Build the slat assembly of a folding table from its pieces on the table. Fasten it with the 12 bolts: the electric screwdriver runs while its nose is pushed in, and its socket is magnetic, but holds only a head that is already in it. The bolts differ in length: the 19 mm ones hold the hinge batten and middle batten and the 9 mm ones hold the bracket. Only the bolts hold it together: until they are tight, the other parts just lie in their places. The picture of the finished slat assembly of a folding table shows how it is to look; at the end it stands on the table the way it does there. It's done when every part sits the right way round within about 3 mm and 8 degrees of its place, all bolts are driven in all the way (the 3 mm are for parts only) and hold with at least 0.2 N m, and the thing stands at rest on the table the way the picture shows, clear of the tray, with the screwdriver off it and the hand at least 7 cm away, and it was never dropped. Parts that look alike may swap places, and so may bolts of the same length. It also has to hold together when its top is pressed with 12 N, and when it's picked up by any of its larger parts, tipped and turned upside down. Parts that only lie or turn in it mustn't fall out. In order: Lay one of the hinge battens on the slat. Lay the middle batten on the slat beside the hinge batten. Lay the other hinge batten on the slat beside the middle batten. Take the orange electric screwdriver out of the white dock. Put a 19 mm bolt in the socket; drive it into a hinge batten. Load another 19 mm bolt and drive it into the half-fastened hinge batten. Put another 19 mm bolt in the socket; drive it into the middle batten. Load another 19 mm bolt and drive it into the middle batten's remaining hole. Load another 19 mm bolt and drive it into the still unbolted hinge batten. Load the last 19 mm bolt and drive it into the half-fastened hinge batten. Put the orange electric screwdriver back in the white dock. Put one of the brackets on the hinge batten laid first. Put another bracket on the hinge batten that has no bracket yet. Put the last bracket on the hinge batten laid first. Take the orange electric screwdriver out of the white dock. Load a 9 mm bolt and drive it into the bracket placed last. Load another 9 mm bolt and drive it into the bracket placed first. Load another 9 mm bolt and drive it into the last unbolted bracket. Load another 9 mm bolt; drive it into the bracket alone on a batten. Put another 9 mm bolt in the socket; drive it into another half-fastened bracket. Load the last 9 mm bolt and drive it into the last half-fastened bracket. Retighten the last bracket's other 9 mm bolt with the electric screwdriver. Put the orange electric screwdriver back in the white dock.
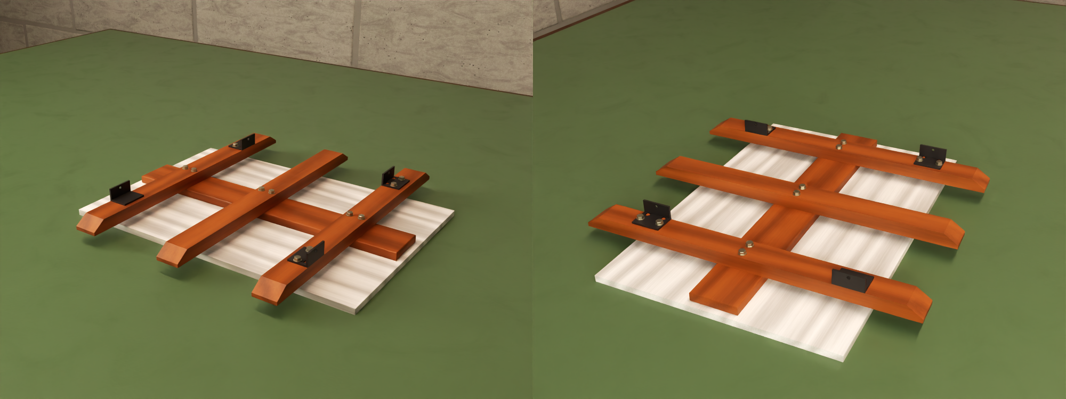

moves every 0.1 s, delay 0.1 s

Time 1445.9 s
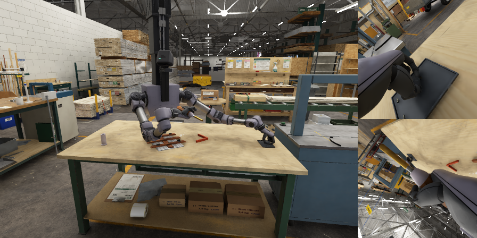C515 R521555551571440536545579542000t535562604i521537568m505536569r489531564l475529562e447612580 L682652626505600493412508546000t516459608i521447609m505456567r488459559l473461553e587607680

Ri499510488m502510490r501512488l500511484 L495501496500493500500
Ri499510488m502510490r501512488l500511484 L496501496500487500500
Ri499510488m502510490r501512488l500511484 L496501495500484500500
Ri499510488m502510489r501512488l500511484 L495501494500483500500
Ri499510488m502510489r501512488l500511484 L495501495500484500500
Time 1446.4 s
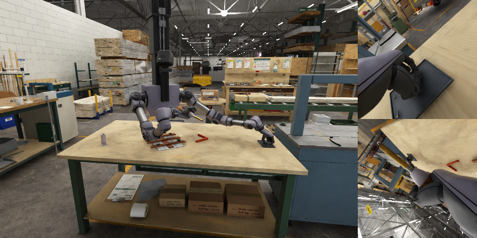C515 R521555551571440536545579542000t535562604i521537568m505536569r489532564l475529562e447612580 L680652624506600493406508532000t516459608i521447609m505456567r488459559l473461553e585609679

Ri499510488m502510489r501512488l500511485 L496501495500484500500
Ri499510488m502510489r501512488l500511485 L497501496501485500500
Ri499510488m502510490r501512488l500511484 L498501496501488500500
Ri499510488m502510490r501511488l500511484 L498501498500493500500
Ri499510488m502510490r501512488l500511484 L499501499
